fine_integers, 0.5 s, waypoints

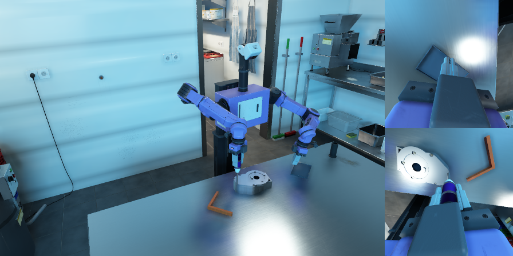R 436 -327 197, 0 0 -100, 27 -96 0, 35. L 448 97 56, -13 -19 -97, -86 50 2, 2. Base. Camera 1367 -1051 964, -81 41 -43, 47 88 -5
43639,-32743,19740,31107,4269,11,3502,44832,9734,5557,14635,-25419,1444,164,0,0,0

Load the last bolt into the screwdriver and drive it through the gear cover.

43656,-32762,19315,31178,4256,-21,2503,45904,6885,6318,25455,-18800,-836,0,1,0,-4
